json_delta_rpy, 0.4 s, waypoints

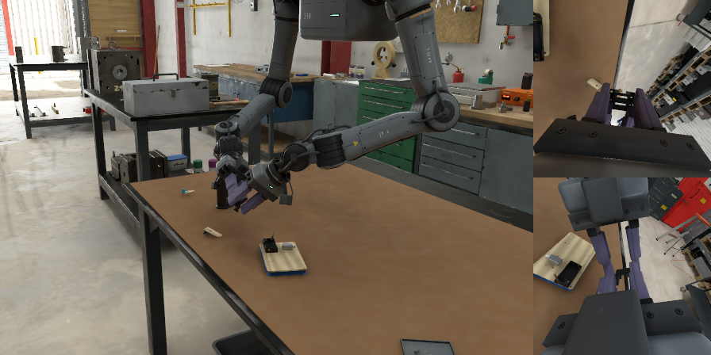R 397 80 159, 30 88 -38, 78 1 63, 24. L 407 107 145, 55 -50 -67, 78 2 63, 39. Base. Camera 944 1218 594, -47 -84 -29, -87 49 1

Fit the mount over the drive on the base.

{"right": {"position": {"x": 0.1, "y": -0.1, "z": 0.0}, "grip": 0.16}, "left": {"position": {"x": 0.0, "y": 0.1, "z": 0.3}, "grip": 0.20}, "base": {"forward": 0.1, "left": 0.1, "turn_left": 0.0}}
